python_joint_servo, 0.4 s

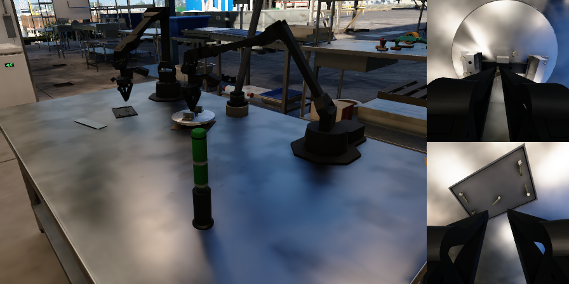R joints 19 -3 126 0 58 -124, 339 -377 67, 0 0 -100, -61 -79 1, 27. L joints 70 33 70 -1 76 14, 233 -11 76, 2 -2 -100, -83 -55 -1, 8. Camera 915 945 438, -58 -71 -40, -77 64 -3
right.servo_j([0.324, -0.061, 2.194, -0.003, 1.013, -2.159])
right.gripper.move(0.027)
left.servo_j([1.230, 0.579, 1.216, -0.012, 1.326, 0.245])
left.gripper.move(0.008)

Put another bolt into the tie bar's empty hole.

right.servo_j([0.332, -0.036, 2.200, -0.003, 0.980, -1.893])
right.gripper.move(0.012)
left.servo_j([1.230, 0.584, 1.216, -0.012, 1.328, 0.245])
left.gripper.move(0.000)
